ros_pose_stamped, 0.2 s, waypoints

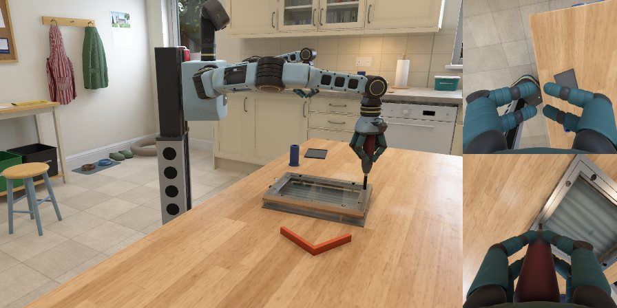R 590 -413 156, 3 -1 -100, -99 -14 -3, 7, tips 19 -12 129, 19 12 129, -19 11 129, -19 -11 129. L 517 327 242, 0 0 -100, 77 -64 0, 8, tips 19 12 109, 19 -12 109, -19 -12 109, -19 12 109. Base. Camera 198 -1501 485, -4 96 -28, 100 3 -1
right_pose: {position: {x: 0.5903, y: -0.4129, z: 0.1563}, orientation: {x: -0.756, y: 0.654, z: -0.014, w: 0.007}}
right_gripper: {position: 0.0069}
right_thumb: {thumb_x: 0.0188, thumb_y: -0.0116, thumb_z: 0.1288}
right_index: {index_x: 0.0186, index_y: 0.0115, index_z: 0.1287}
right_middle: {middle_x: -0.0186, middle_y: 0.0113, middle_z: 0.1286}
right_ring: {ring_x: -0.0186, ring_y: -0.0114, ring_z: 0.1286}
left_pose: {position: {x: 0.5165, y: 0.3266, z: 0.2425}, orientation: {x: 0.906, y: 0.423, z: -0.001, w: 0.001}}
left_gripper: {position: 0.0080}
left_thumb: {thumb_x: 0.0186, thumb_y: 0.0121, thumb_z: 0.1091}
left_index: {index_x: 0.0186, index_y: -0.0120, index_z: 0.1088}
left_middle: {middle_x: -0.0186, middle_y: -0.0116, middle_z: 0.1087}
left_ring: {ring_x: -0.0186, ring_y: 0.0120, ring_z: 0.1089}
base: {forward: 0.0000, left: 0.0000, turn_left: 0.000}

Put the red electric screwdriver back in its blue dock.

right_pose: {position: {x: 0.5898, y: -0.4125, z: 0.1646}, orientation: {x: -0.756, y: 0.654, z: -0.012, w: 0.007}}
right_gripper: {position: 0.0000}
right_thumb: {thumb_x: 0.0169, thumb_y: -0.0011, thumb_z: 0.1241}
right_index: {index_x: 0.0216, index_y: -0.0063, index_z: 0.1196}
right_middle: {middle_x: -0.0156, middle_y: -0.0055, middle_z: 0.1209}
right_ring: {ring_x: -0.0156, ring_y: 0.0077, ring_z: 0.1184}
left_pose: {position: {x: 0.5169, y: 0.3263, z: 0.2424}, orientation: {x: 0.906, y: 0.423, z: -0.001, w: 0.001}}
left_gripper: {position: 0.0085}
left_thumb: {thumb_x: 0.0186, thumb_y: 0.0124, thumb_z: 0.1085}
left_index: {index_x: 0.0186, index_y: -0.0125, index_z: 0.1087}
left_middle: {middle_x: -0.0186, middle_y: -0.0118, middle_z: 0.1089}
left_ring: {ring_x: -0.0186, ring_y: 0.0116, ring_z: 0.1089}
